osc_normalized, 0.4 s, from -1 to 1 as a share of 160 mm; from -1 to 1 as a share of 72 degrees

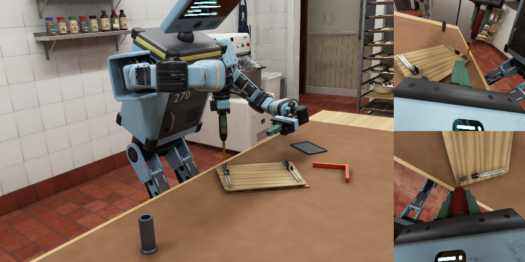R 324 -59 940, 0 1 -100, 69 -72 -1, 30. L 414 140 885, -17 -97 -16, -99 17 0, 0. Base. Camera 1174 -1157 1352, -64 71 -29, 75 65 -6

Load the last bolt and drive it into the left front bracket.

[0.007, -0.012, -0.058, 0.000, 0.000, 0.000, 0.99, 0.000, 0.000, 0.000, 0.000, 0.000, 0.000, 1.00, 0.000, 0.000, 0.000]
